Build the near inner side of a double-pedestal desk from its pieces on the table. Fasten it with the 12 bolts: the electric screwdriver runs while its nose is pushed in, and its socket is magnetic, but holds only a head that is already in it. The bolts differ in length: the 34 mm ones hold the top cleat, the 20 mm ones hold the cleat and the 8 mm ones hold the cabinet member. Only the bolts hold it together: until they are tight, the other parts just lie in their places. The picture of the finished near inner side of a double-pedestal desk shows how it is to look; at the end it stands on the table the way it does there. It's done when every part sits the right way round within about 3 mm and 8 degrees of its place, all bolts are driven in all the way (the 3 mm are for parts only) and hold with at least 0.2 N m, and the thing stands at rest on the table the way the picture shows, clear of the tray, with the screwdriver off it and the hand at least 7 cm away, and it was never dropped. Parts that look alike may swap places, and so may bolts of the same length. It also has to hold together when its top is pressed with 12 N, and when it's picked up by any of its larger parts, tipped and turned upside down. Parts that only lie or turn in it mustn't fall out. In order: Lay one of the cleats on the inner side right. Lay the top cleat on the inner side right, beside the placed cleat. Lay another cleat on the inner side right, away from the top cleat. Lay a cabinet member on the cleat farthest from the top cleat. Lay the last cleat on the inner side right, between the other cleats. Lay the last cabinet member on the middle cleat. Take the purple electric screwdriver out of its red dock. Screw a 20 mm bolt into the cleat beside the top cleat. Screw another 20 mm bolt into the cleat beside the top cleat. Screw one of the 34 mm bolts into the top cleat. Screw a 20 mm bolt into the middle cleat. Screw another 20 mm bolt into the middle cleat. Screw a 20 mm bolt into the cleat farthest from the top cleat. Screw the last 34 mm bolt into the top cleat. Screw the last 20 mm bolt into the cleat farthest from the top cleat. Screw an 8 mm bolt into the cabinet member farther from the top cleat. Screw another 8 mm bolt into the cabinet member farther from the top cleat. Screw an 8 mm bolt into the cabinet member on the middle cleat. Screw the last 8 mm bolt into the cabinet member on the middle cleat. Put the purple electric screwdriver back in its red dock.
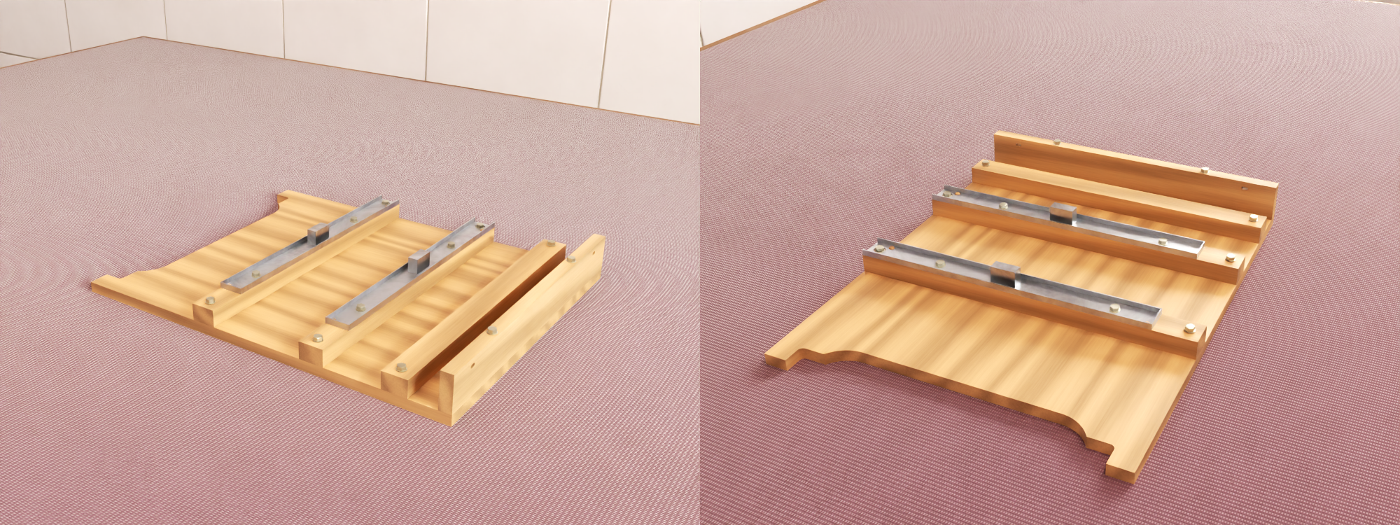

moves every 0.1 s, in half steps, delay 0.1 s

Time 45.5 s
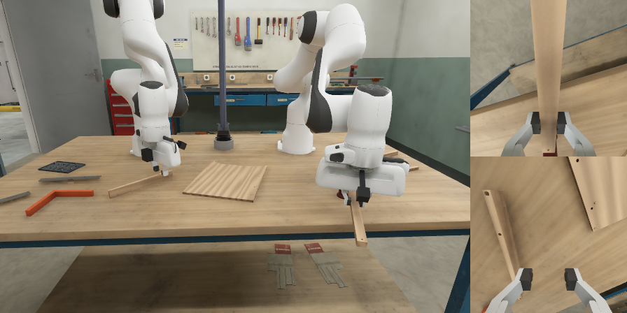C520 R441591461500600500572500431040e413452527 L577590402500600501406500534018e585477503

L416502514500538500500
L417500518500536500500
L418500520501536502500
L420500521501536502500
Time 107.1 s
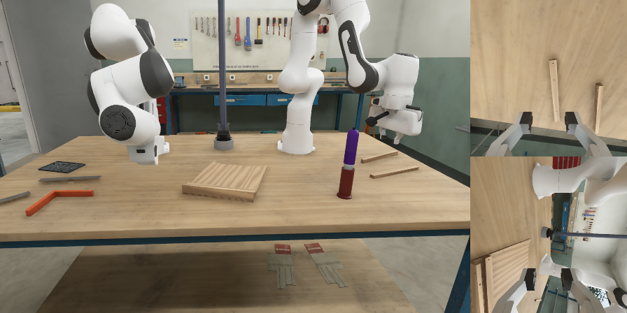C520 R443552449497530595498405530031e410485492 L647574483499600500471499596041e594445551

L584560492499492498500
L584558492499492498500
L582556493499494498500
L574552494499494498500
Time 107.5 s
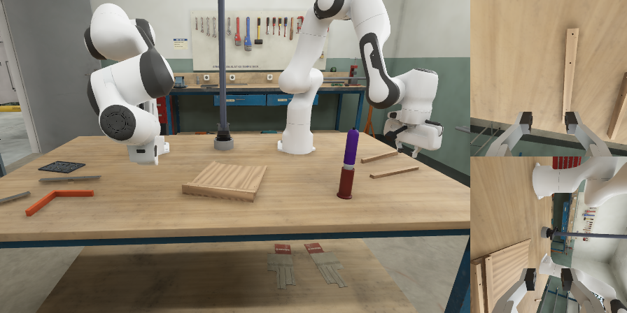C520 R443552449497530595498405530031e410485492 L664586482500600500466499594041e608453540

L561544494499494498500
L545530495
L526518495
L511508496
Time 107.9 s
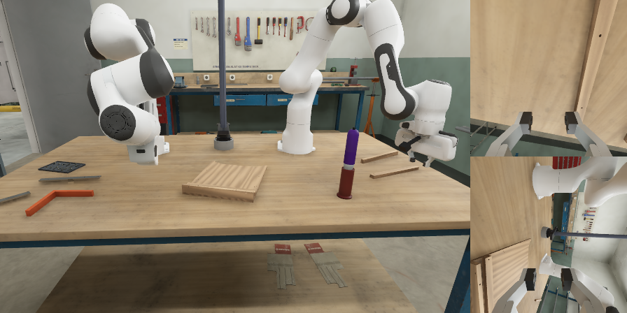C520 R443552449497530595498405530031e410485492 L673593481500600500464499593041e615458535

hold
hold
hold
L500500500
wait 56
L500500500500500500495
L501502504
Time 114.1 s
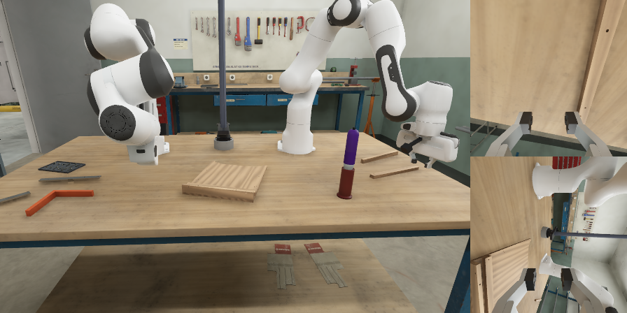C520 R443552449497530595498405530031e410485492 L674594481500600500464500593041e616459534

L501504510
L501510523
L498514537
L494518551
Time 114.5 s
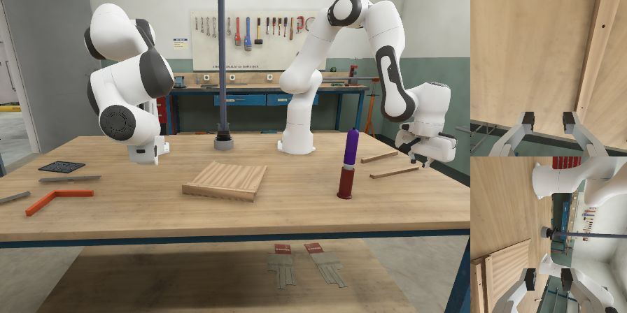C520 R443552449497530595498405530031e410485492 L674595484500600500464500593036e616459535

L492520558
L494524557
L495526548
L496528533
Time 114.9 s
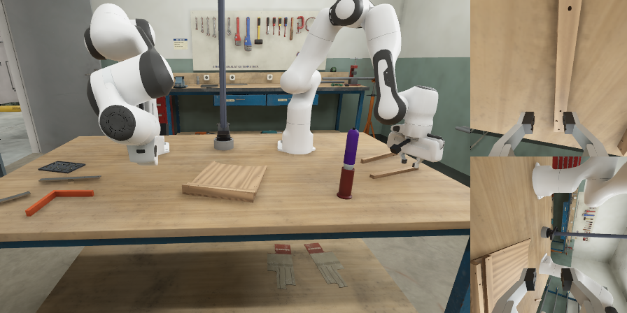C520 R443552449497530595498405530031e410485492 L673599495500600500464500593036e618459538

L496528518
L498526507
L501522502
L500516500
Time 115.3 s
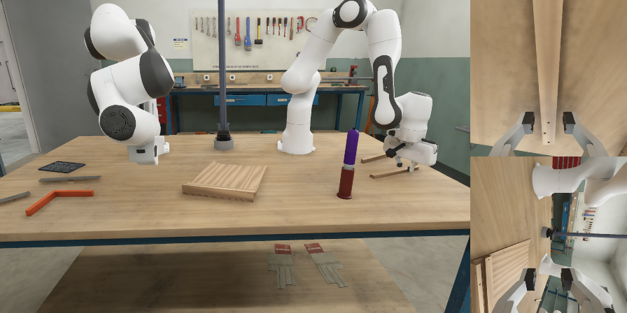C520 R443552449497530595498405530031e410485492 L673605499500600500464500593036e621461537

L500508500500500500465
L500504500
L500502500
hold
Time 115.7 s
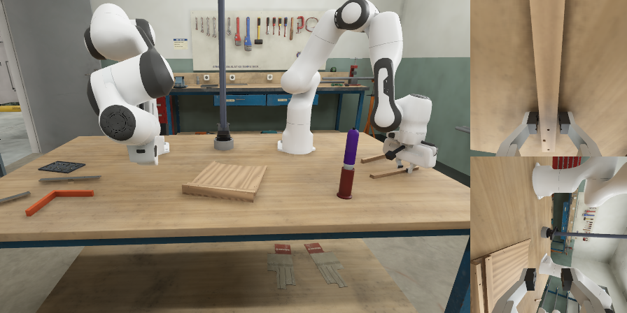C520 R443552449497530595498405530031e410485492 L673607499500600500464500593019e623463536

hold
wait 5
Le518500521
hold
hold
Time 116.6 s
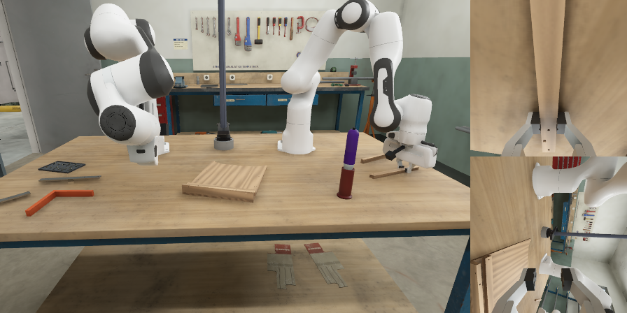C520 R443552449497530595498405530031e410485492 L672607499500600500464500593018e624463537

hold
L500500500
hold
L500500500
hold
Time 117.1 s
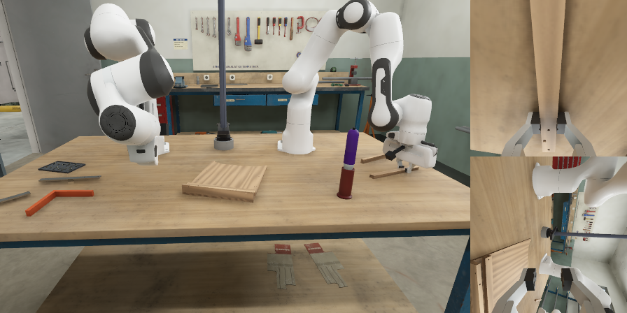C520 R443552449497530595498405530031e410485492 L673607499500600500464500593018e625463539

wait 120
R496502501498500501493 L500498500
R489506504496500499500 L500496500
R473512507491500499500 L500488500
R455520511483500499500 L499476498
R436528518476500498500 L497460497500498500500
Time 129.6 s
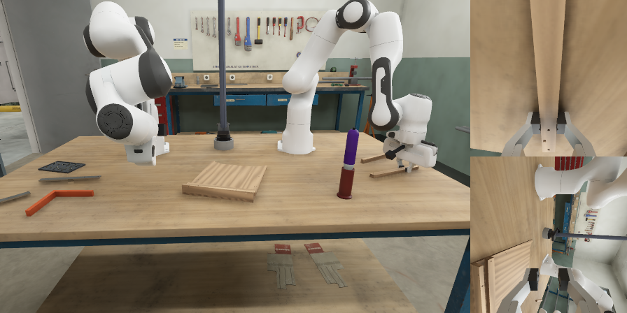C520 R441554450497533594498406533024e409482493 L672606499500600500464500593018e624462539

R420534521470500498500 L493446492500496500500
R410540522465500497500 L488436483500492500500
R408540523463498498500 L478428472501488502500
R408538523463498498500 L469420460501484502500
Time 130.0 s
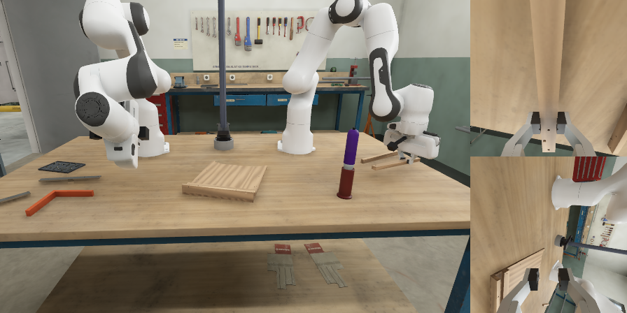C520 R423562455498554584496416553024e402466506 L671594497500600500460500591018e614454544

R408538523463498498500 L462416452500480500500
R408538521461498498500 L455416450502478499500
R408538523461498498500 L452416453501478502500
R408536523463498498500 L452416453501478502500
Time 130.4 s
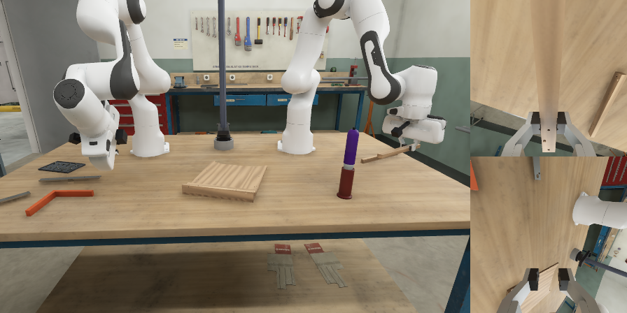C520 R403570459498573568493432573024e397456518 L662576487501600500446500584018e600447550

R408534523463498498500 L451418455501478502500
R408536521464498500500 L449418456500478500500
R406536522464498500500 L450418458500478500500
R406540522464498500500 L445420457501478502500
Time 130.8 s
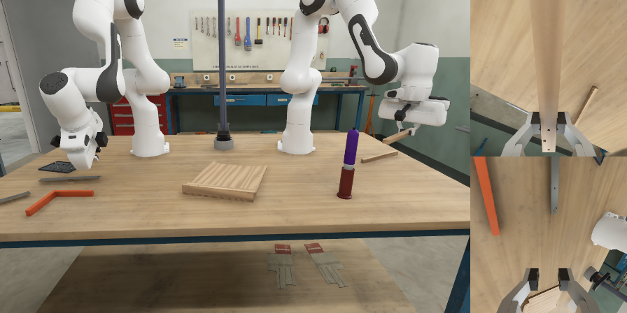C520 R384578464499588547491453588024e393450528 L652559478500600500433500574018e589444556

R407538523463498498500 L441422457501478502500
R407538523466500499500 L436426456500476500500
R407538523464500500500 L428434457500474500500
R412538520466498499500 L423444459499472503500
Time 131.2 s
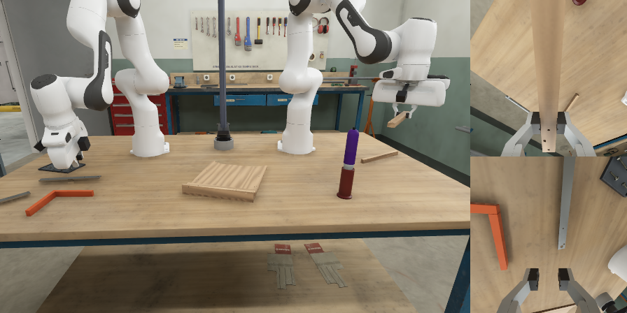C520 R367585468500596526489474596024e390449532 L641545470500600500422500563018e583443561

R417534518470498500500 L414454460499470503500
R432526513477500500500 L409462461501468502500
R455520509484500501500 L404468465500466500500
R473512503490500501500 L403470470500466500500
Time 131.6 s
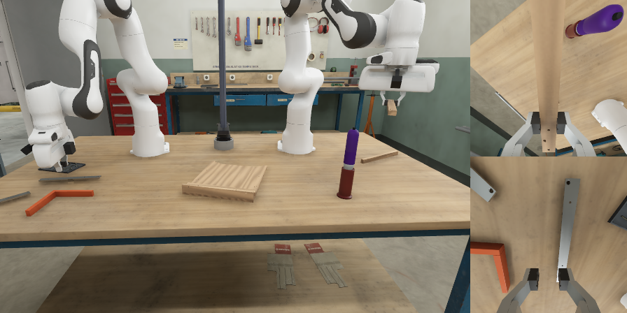C520 R350592472501600505488495599024e383451531 L623535461500600500410500543018e577442564

L401472475501466502500e470502512
L400474479501466502500
L401474483498468501500
L401476487498468501500
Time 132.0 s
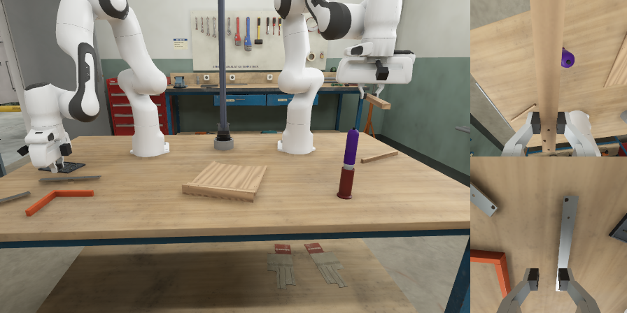C520 R346593473500600500488500599024e381451531 L603529456500600500402500518018e571443566

L399480490501466502500
L399492494501466502500
L400502498501466502500
L399512503500466500500
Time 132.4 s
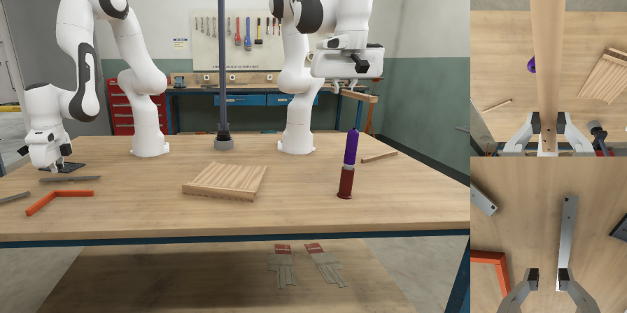C520 R347593473500600501488499599024e381451531 L582525454500600500400500493018e567443569

L396518506501468502500e479504505
L396524512501468502500
L399524520498466501500
L398526524498466501500
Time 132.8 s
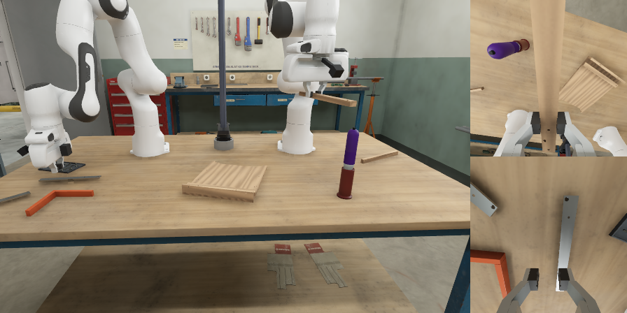C520 R347593473500600501488499599024e381451531 L558529455500600501407500464018e562444571

L400522528498466501500
L405528530501468502500
L406534534501468502500
L411546537501470502500e482506504
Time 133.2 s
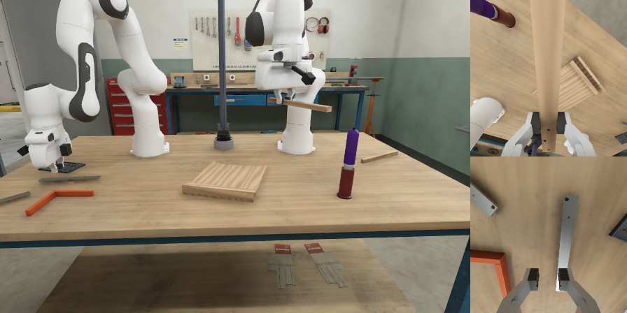C520 R347593473500600501488499599024e381451531 L539534460500600499417500445018e559445573

L416552539501472502500
L424560539500472500500
L431568540500474500500
L437574538499476503500
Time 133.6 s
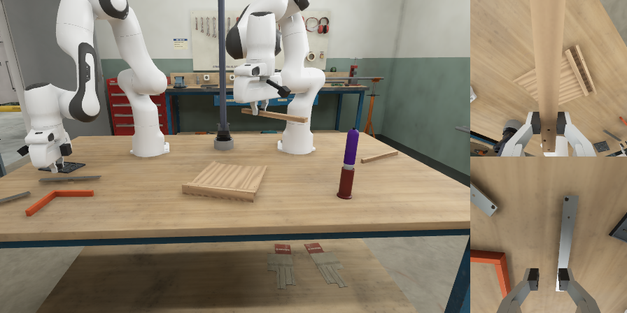C520 R347593473500600501488499599024e381451531 L520546469501600500433501425018e556446571

L441580539499478503500
L446578535500480500500e510500442
L454568533499482503500e485506463
L460562531499484503500e450518496
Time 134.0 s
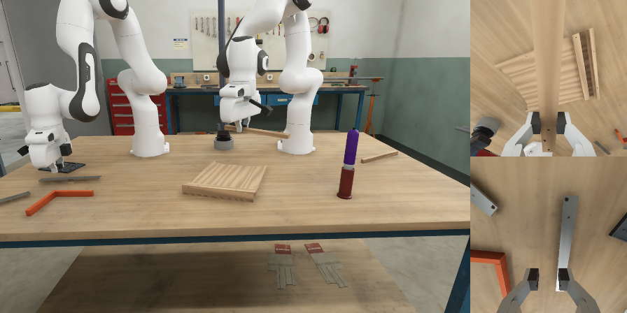C520 R347593473500600501488499599024e381451531 L509561476501600500445501416018e557446563

L459568533499484503500
L455576536501480502500
L453580541501478502500
L454582543500478500500
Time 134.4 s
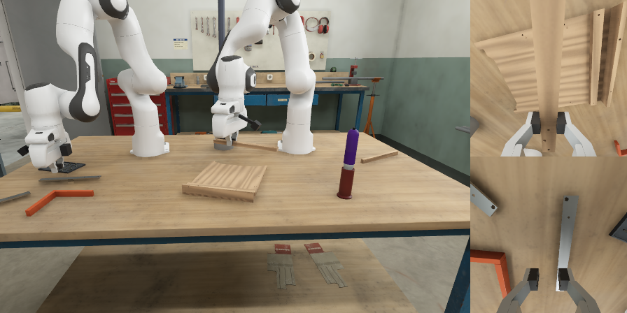C520 R347593473500600501488499599024e381451531 L498577485500600500459500409018e539454565

L459580541498482501500
L464578538499484503500
L475568525501488502500e453540497
L486558515500492500500
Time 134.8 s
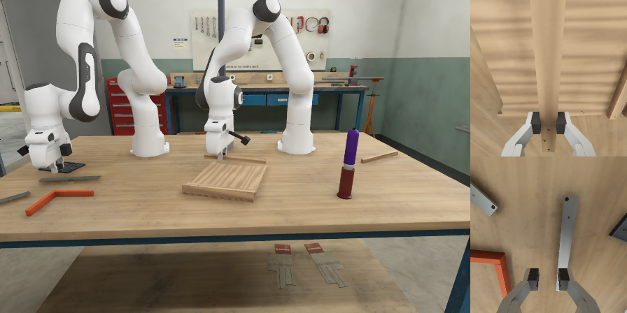C520 R347593473500600501488499599024e381451531 L490594493500600499472499404018e525463568

L494540506
L497526503
L499510498501500502500
hold
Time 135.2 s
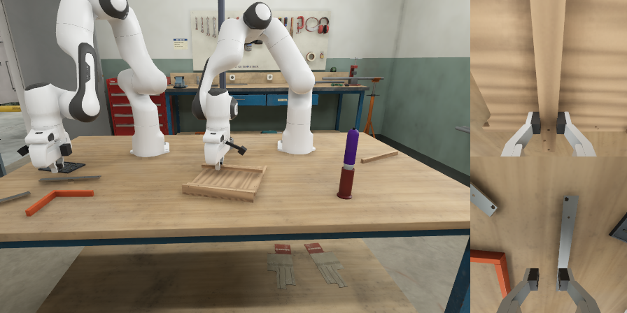C520 R347593473500600501488499599024e381451531 L488601495500600499475499403018e521467567

L500500500
hold
L500500500
hold
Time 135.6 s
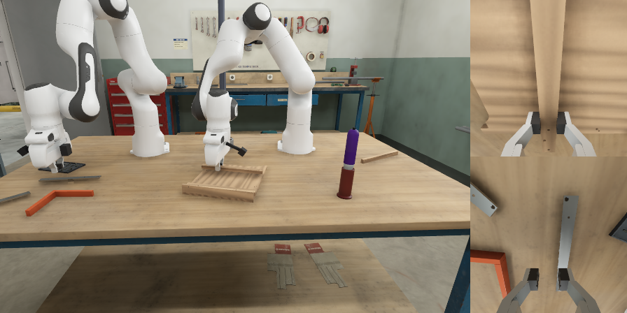C520 R347593473500600501488499599024e381452531 L488602495499600500475500403018e521467566

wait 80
R498500501500500500506
R498504505 L501502502
R492510509 L501504504
R486518515 L503508503
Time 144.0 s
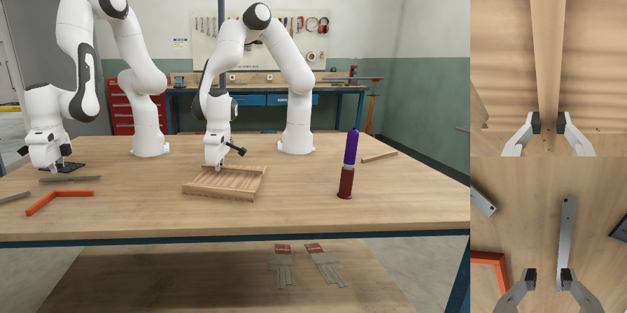C520 R346594473500600501488499599030e380452530 L488602495499600500475500403018e521467566

R477524520 L503508501
R474530524 L500510500
R474534524 L498510501
R482534517 L500510500
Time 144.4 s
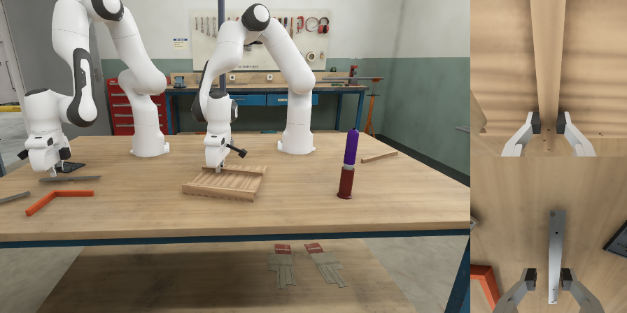C520 R342599477501600501488499599030e377454528 L489604495499600500475500403018e520468566

R491532510 L500506500500500500515
R497526503 L500504500500500500508
R498522501
R500514500
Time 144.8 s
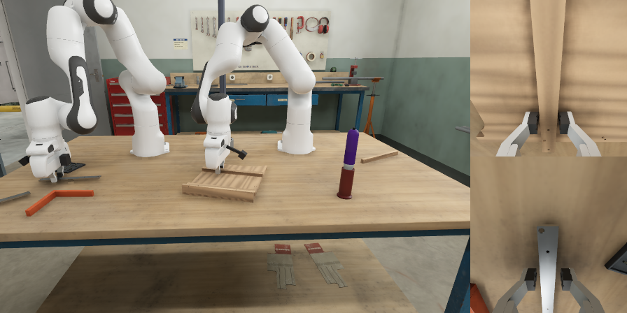C520 R340606479500600501488499599030e372458523 L488605495499600500475500403026e519469566

R500508500500500500470
R500504500
hold
hold
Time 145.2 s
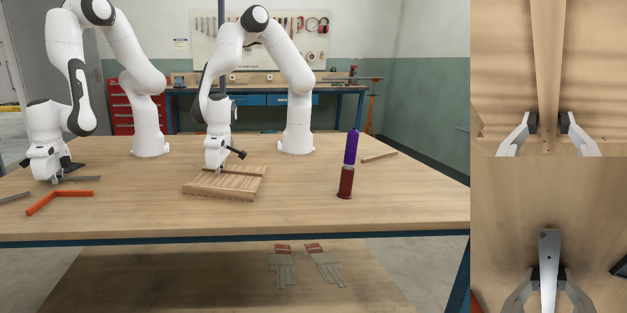C520 R340607479501600501488499599018e371459523 L489605495499600500475500403026e519469566

L500498500500500500505
L500496500
L500490500
L500482500
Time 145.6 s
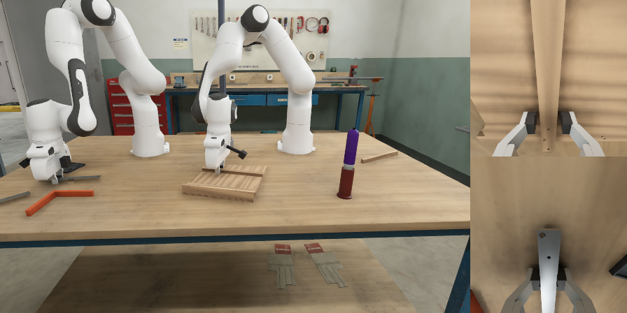C520 R340607479501600501488499599018e371459523 L489604495499600500475500403031e520469566

L500470500500500500497
L500464500
L500460500
L500468500
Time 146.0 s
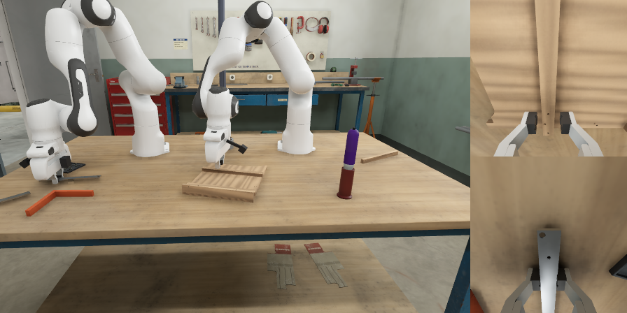C520 R340607479501600501488499599018e371459523 L489598495499600500475500403028e523466568

L498476501
L500488500
hold
hold
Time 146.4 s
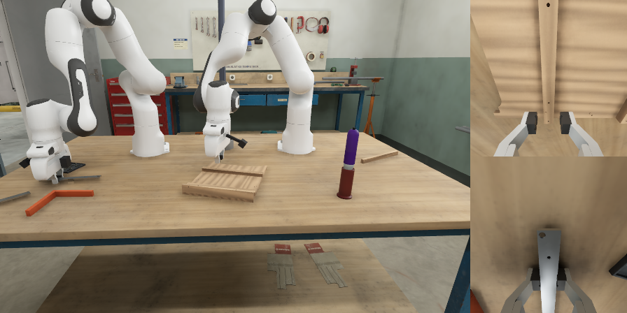C520 R340607479501600501488499599018e371459523 L489594495499600500475500403028e526462569

hold
hold
Re471502520 Le441574613
hold
hold
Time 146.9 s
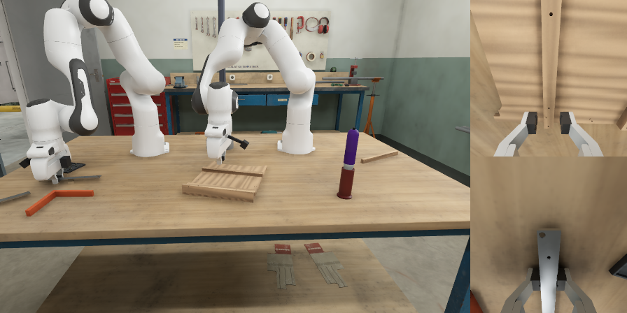C520 R340607479500600501488499599018e368459525 L489594496500600500474500403028e519472583

R502502499498500501500
L499502503
hold
R498500501
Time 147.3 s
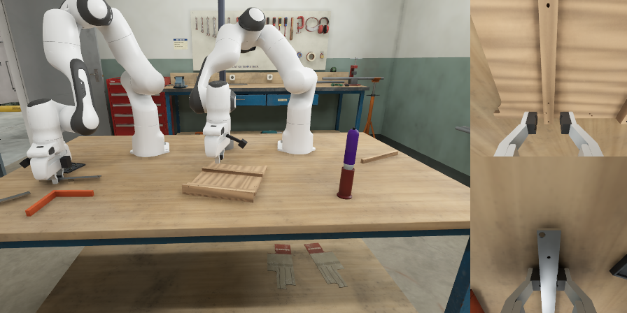C520 R340607479500600500488500599018e367459525 L489594495499600500475500403028e519472583

L500500500
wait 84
L500498500500500500496
R502496499 L500494500498504501500
R502488499 L499488498496510499500
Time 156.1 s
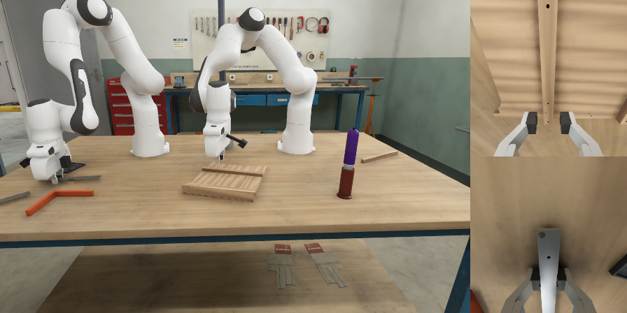C520 R340607479500600500488500599018e368459525 L489594495499600500475500403028e519471583

R500476500 L498480494496518499500
R502466499502500499500 L497472491494526500500
R508458499505500496500 L495464487492532501500
R519454500509502495500 L494458489489534499500
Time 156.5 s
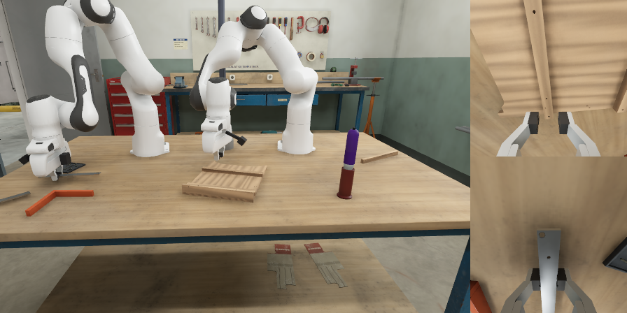C520 R340603479500600501488499599018e370456528 L488590494499600497463496407024e521469584

R534456499516504492500 L494458489489534498500
R549460500523506488500 L494458489489536498500
R559462499529508486500 L496458489490536497500
R565464499531508485500 L496456489491536499500
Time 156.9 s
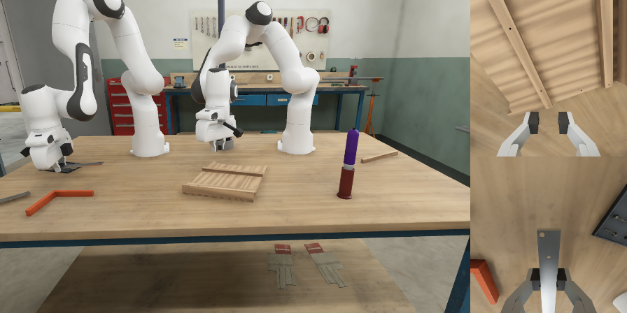C520 R348593479507599514492487599018e379450535 L487580491498599488437489423024e528464586

R567464498533508485500 L497458491489534498500
R567466498535508484500 L496458493489534498500
R565466499535508484500 L494460494488534496500
R567468498535508484500 L495460491490534495500
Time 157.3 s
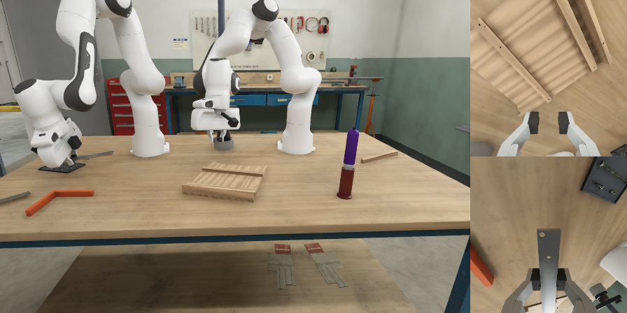C520 R360586479517593533495468595018e383449535 L486572490495598483421486440024e532460587

R567468498535508486500 L495460491488536496500
R569470498535508486500 L497462491488534496500
R566468496535508486500 L496464493487534494500
R566468494535508486500 L494466494489534493500
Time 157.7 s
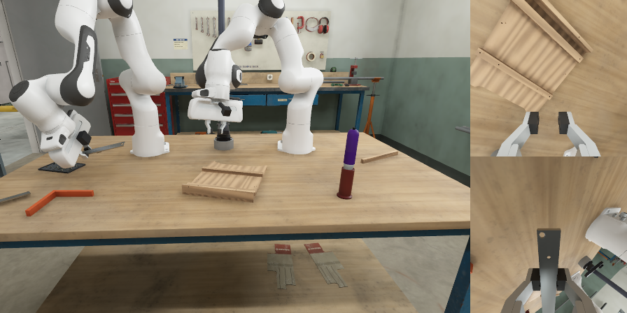C520 R376579479529579555497444582018e384451529 L485562488493597475407484467024e539456588

R566466494536506488500 L494466494489534493500
R568466496536506488500 L496464493487534494500
R569466498536506488500 L496464493487534494500
R569468498538506487500 L496466495487534492500
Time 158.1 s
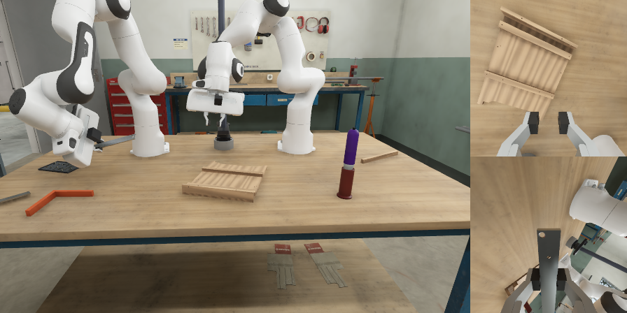C520 R388572478536563569495427568018e383454525 L484556487491595470401487490024e543454589

R568468500538504487500 L496466495487534492500
R566468501536504488500 L496466495489532491500
R565468499537504490500 L498466494489532491500
R564468497538504489500 L496466495486532490500
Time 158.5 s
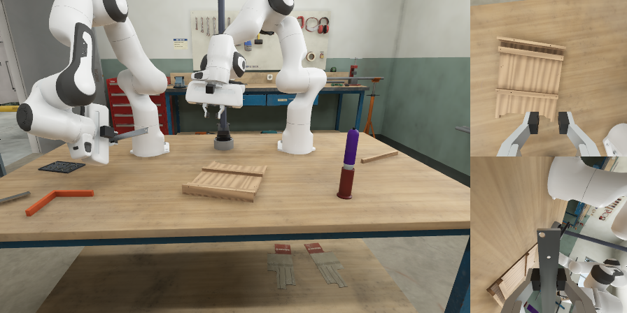C520 R403564478543537582490411545018e382460515 L484548485487592464402494519024e548452591

R566468494538502489500 L497470497486532490500
R566466494537502490500 L495470498486532490500
R566466494537502490500 L497472497488534489500
R566464494537502490500 L496472495488532489500
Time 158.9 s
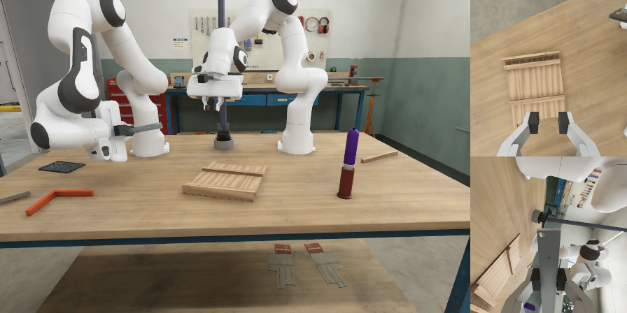C520 R415558478546515588486404524018e382465510 L483542485485590459408503540024e551451592

R566466494538502489500 L496474495486532490500
R566464494538500489500 L495474498485532488500
R566466494538500489500 L499474496485532488500
R566466494537498492500 L499474496485530488500
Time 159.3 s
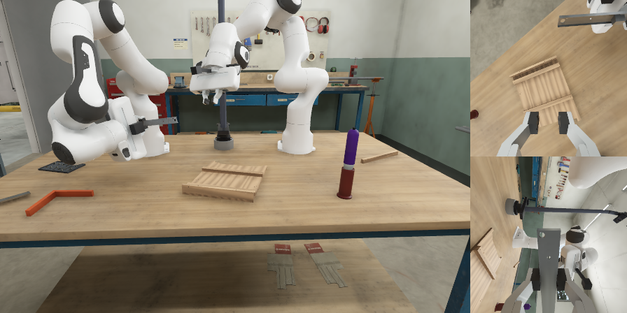C520 R431549476546485588478403495018e383473501 L482535484481587454423516562024e556450593

R564466497537498492500 L499476496487530487500
R564464497537498490500 L495474498485532486500
R564466495537498490500 L497474497485532486500
R564466495537498490500 L499476496485530486500
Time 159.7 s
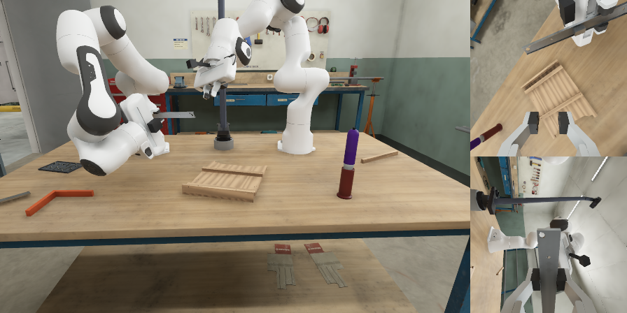C520 R443543476543463583474408473018e385477498 L482531483478584450440528574024e558449593

R566468494537498490500 L498476494485530486500
R563468493535496490500 L499478496485530486500
R557474493533496491500 L497480497484528484500
R547478495527498493500 L497484497484528484500
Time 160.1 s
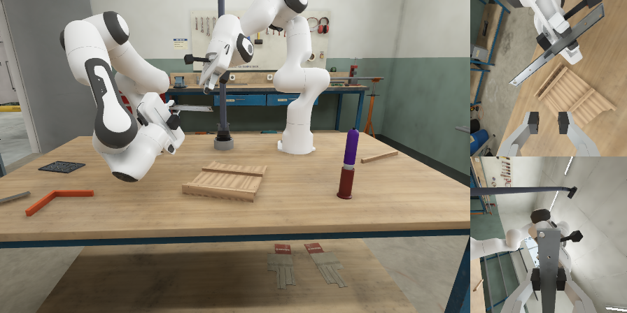C520 R458535474536439570468421447018e390484493 L481525482475580446464544582024e562448593

R533486497520500495500 L497486497484530484500
R520492497511500496500 L499488496486530484500
L497490497484528484500
R502500499 L499492498484528484500
